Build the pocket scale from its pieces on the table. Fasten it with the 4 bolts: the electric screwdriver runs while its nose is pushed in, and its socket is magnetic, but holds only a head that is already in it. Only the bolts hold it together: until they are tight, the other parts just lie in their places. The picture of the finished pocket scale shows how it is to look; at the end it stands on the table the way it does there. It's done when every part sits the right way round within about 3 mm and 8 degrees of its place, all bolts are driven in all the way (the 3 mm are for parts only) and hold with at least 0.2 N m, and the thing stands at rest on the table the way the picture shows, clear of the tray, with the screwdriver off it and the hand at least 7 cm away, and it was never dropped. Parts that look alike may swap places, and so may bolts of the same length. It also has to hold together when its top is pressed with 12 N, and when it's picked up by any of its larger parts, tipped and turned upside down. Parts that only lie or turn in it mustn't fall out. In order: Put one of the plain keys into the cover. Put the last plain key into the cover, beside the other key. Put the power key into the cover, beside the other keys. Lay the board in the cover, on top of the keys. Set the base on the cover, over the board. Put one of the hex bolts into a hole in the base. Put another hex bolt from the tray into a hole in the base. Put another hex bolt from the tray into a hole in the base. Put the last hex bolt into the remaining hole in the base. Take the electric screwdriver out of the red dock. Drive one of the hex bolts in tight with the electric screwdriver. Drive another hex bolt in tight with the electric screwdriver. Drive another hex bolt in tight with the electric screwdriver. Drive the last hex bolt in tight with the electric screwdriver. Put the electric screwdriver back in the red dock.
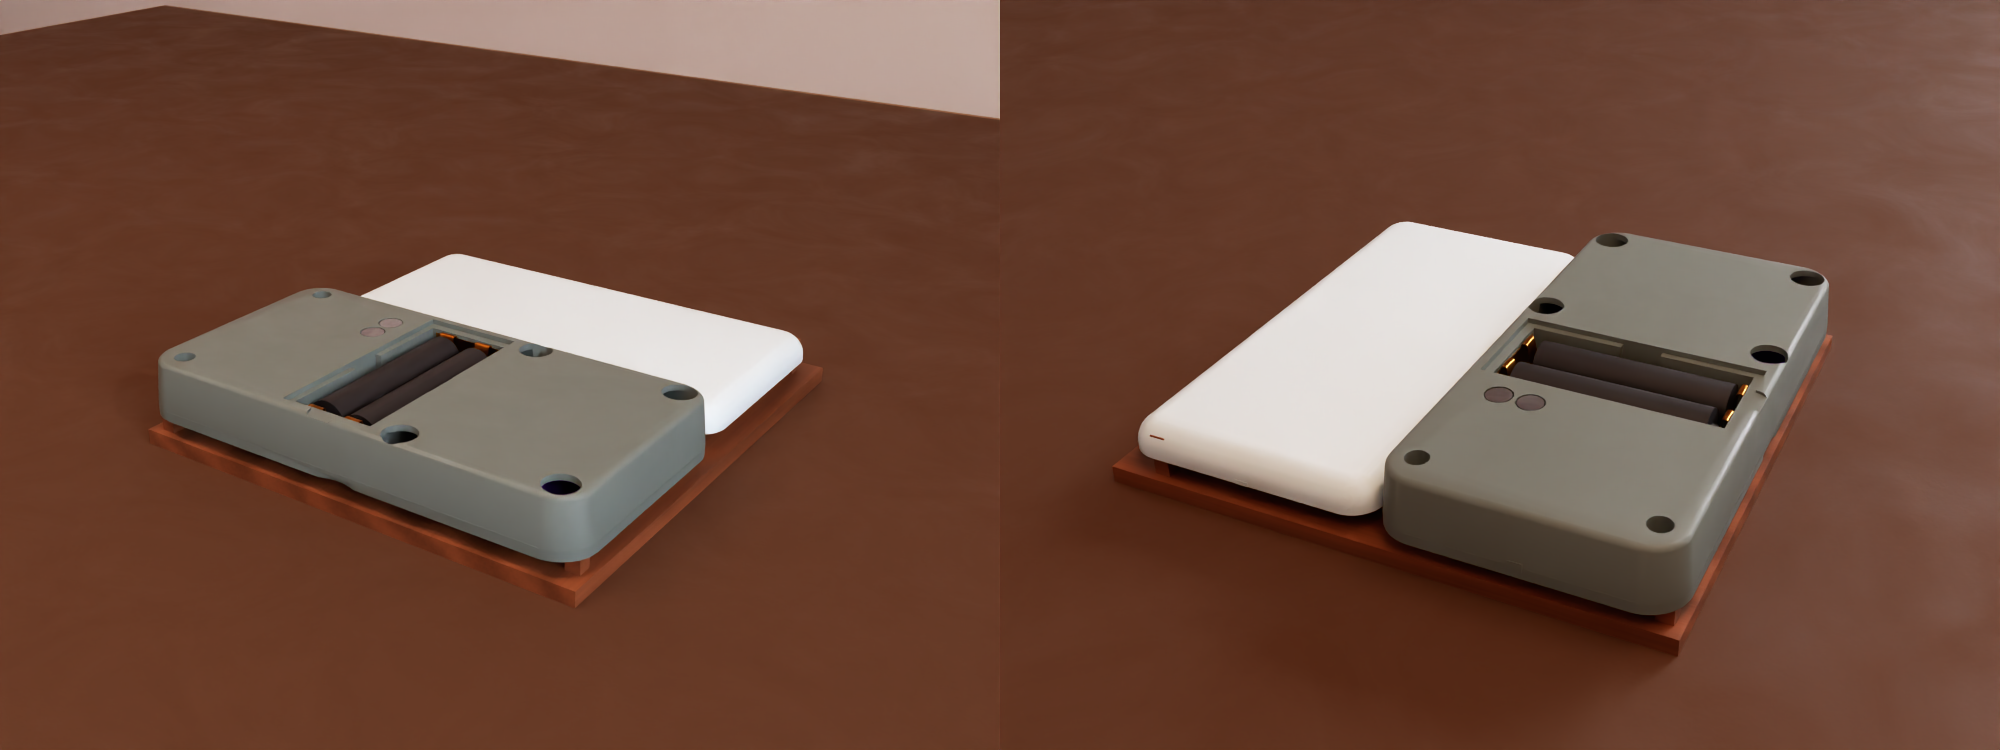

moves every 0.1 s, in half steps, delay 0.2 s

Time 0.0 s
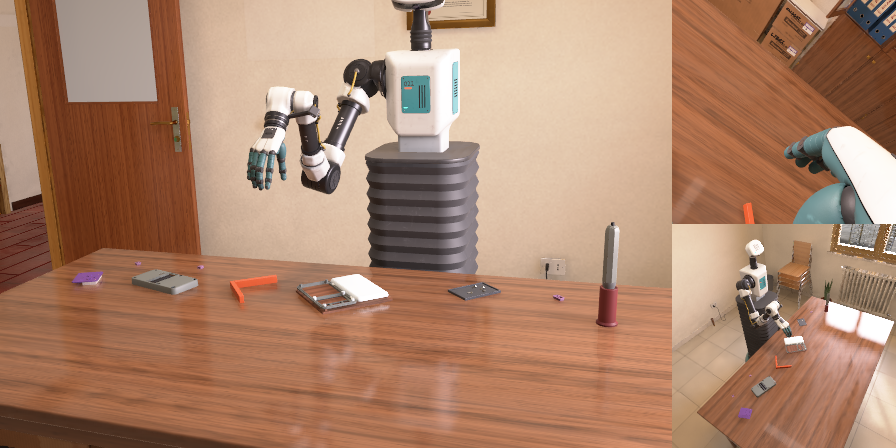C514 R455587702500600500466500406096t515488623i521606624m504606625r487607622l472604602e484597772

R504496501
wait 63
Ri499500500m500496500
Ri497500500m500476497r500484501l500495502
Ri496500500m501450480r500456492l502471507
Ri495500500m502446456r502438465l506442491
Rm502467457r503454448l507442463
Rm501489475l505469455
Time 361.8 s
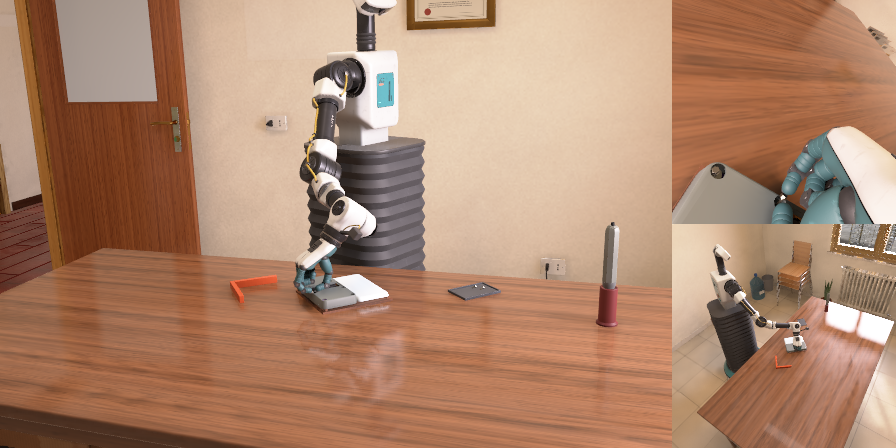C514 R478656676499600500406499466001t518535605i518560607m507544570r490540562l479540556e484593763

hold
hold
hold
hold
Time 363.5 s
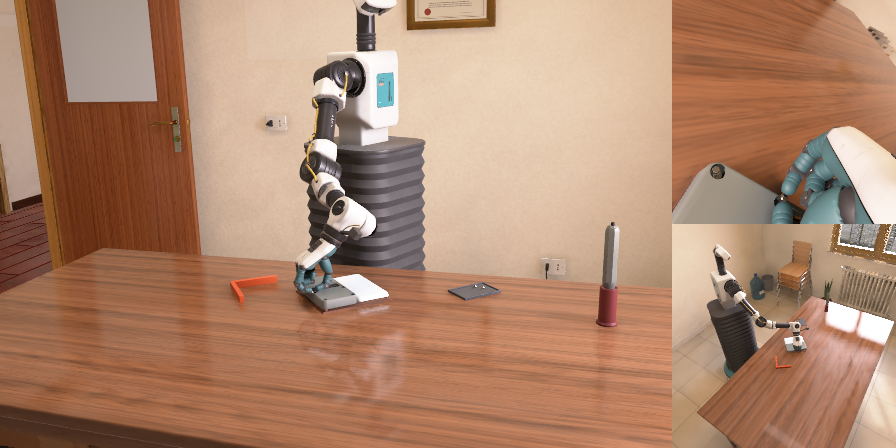C514 R478656676499600500406499466000t518536605i518559607m507544570r490540562l479540556e484593763

hold
hold
hold
hold
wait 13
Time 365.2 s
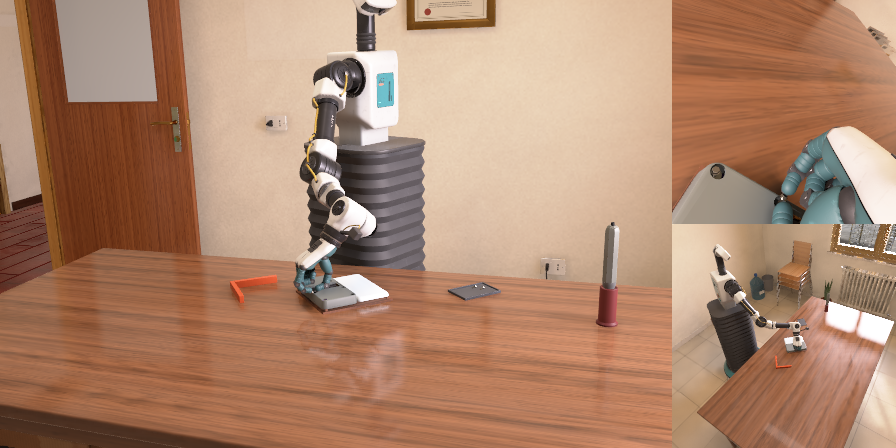C514 R478656676499600500406499466000t518536605i518559607m507544570r490540562l479540556e484593763

hold
hold
hold
hold
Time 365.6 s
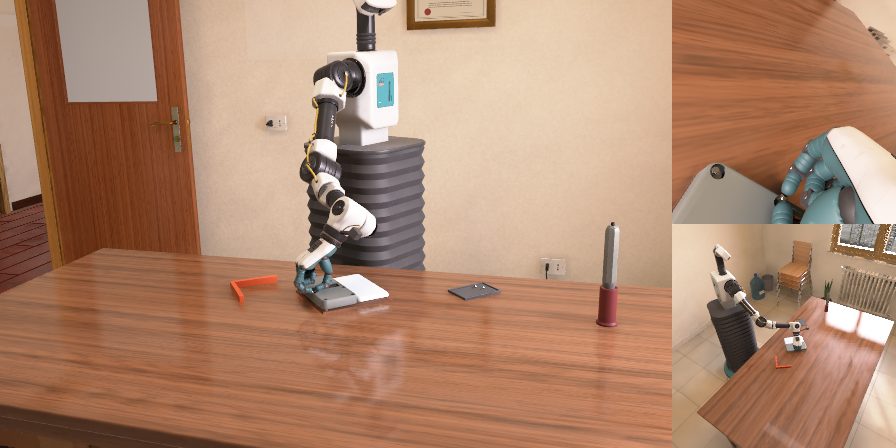C514 R478656676499600500406499466000t518536605i518559607m507544570r490540562l479540556e484593763

hold
hold
hold
hold
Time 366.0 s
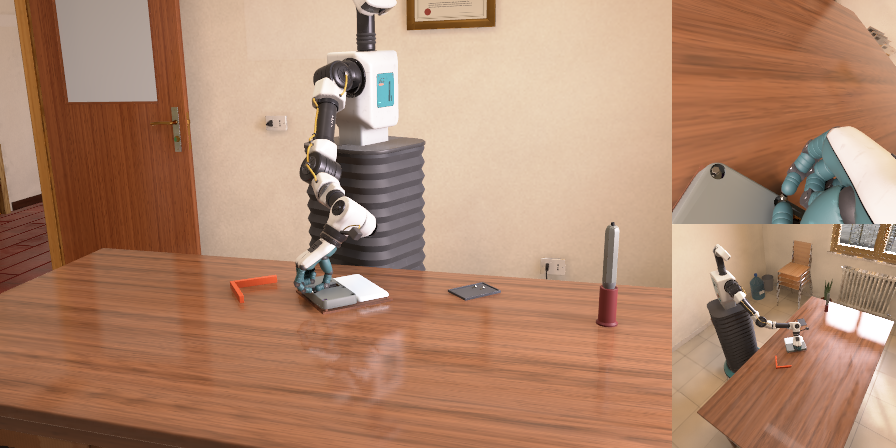C514 R478656676499600500406499466000t518536605i518559607m507544570r490540562l479540556e484593763

hold
hold
hold
hold
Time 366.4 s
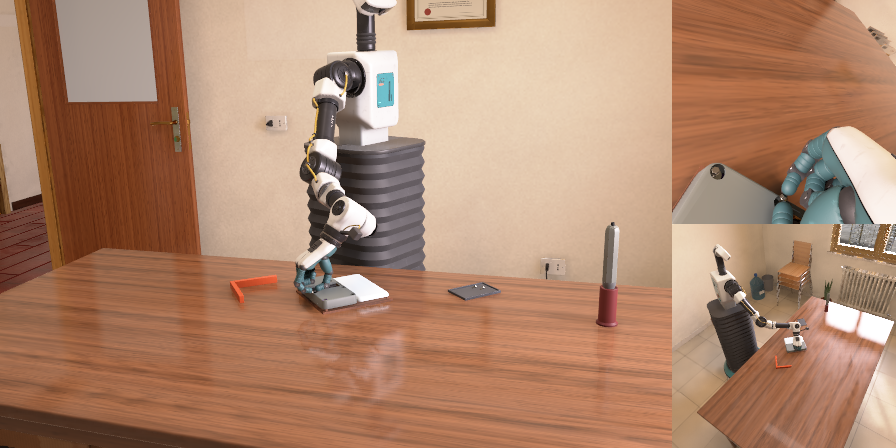C514 R478656676499600500406499466000t518536605i518559607m507544570r490540562l479540556e484593763

hold
hold
hold
hold
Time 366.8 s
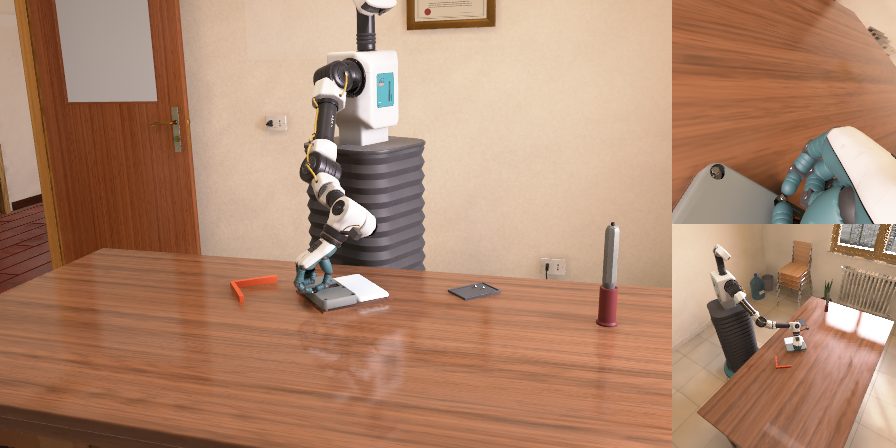C514 R478656676499600500406499466000t518536605i518559607m507544570r490540562l479540556e484593763

hold
hold
hold
hold
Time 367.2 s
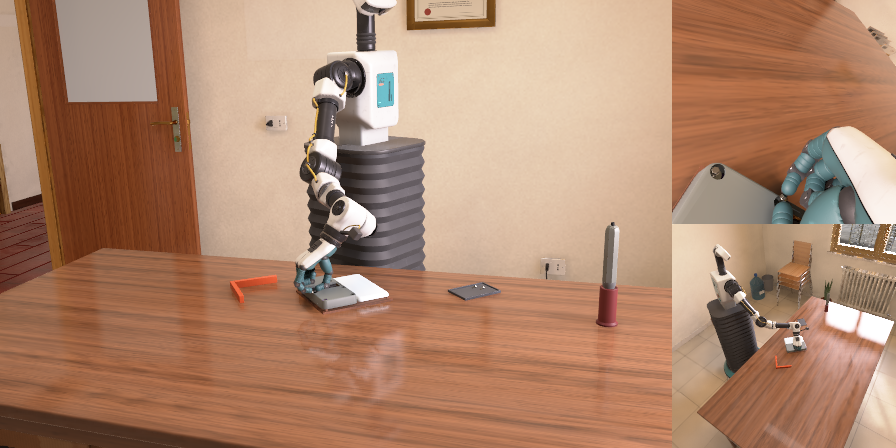C514 R478656676499600500406499466000t518536605i518559607m507544570r490540562l479540556e484593763

hold
hold
hold
hold
